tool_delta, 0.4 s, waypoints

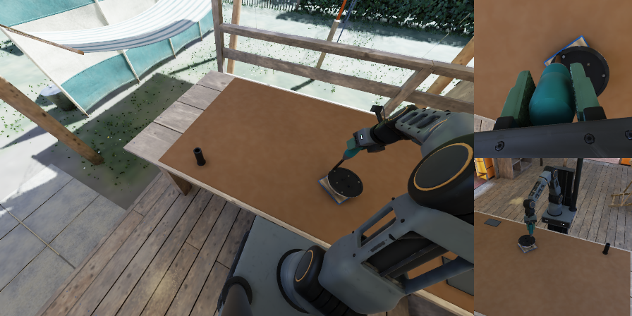R 458 479 384, -2 94 35, 100 1 3, 37. Base. Head 25 56. Camera 736, 0 83 56, 100 0 0

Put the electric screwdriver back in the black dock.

R534341487511500475490 B500500500
